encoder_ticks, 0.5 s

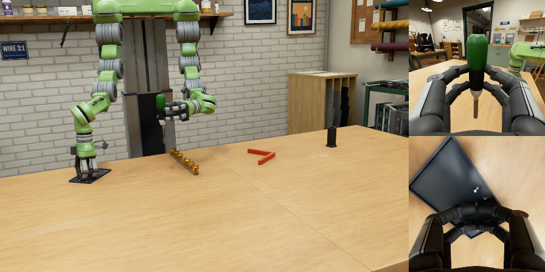R joints 22 13 32 43 29 -103 -6, 542 -398 761, 3 -7 -100, 96 27 1, 0, tips 18 -7 130, 18 7 130, -18 7 131, -18 -7 131. L joints -10 -4 39 55 107 -62 16, 611 -95 996, 46 -89 1, -89 -46 -1, 22, tips 19 18 145, 18 -19 145, -18 -20 145, -18 18 145. Torso joints 728. Base. Camera 1921 -415 1242, -91 34 -25, 36 93 -5
2298,2202,2412,2535,2378,878,1985,0,18,-7,130,18,7,130,-18,7,131,-18,-7,131,1938,2001,2494,2675,3270,1348,2225,22,19,18,145,18,-19,145,-18,-20,145,-18,18,145,728,0,0,2048

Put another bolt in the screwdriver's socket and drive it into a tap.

2299,2176,2449,2554,2396,835,2002,0,18,-5,128,18,2,127,-18,0,127,-18,1,127,1938,1999,2495,2677,3269,1348,2227,7,19,-13,128,17,25,118,-18,23,118,-18,-26,116,728,0,0,2048
